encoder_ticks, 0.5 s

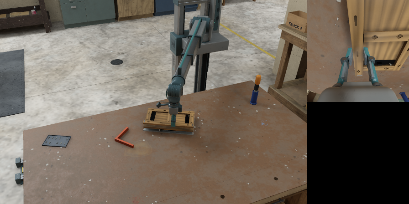R joints 35 86 241 241 0 -86 -98, 820 -538 78, 0 0 -100, -89 46 -1, 28. Torso joints 640. Base. Camera 2143 -1089 1209, -79 25 -56, 32 95 -2
2446,3027,241,241,2049,1071,936,28,640,0,0,2048

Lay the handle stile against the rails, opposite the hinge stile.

2445,3014,241,241,2046,1076,932,18,640,0,0,2048
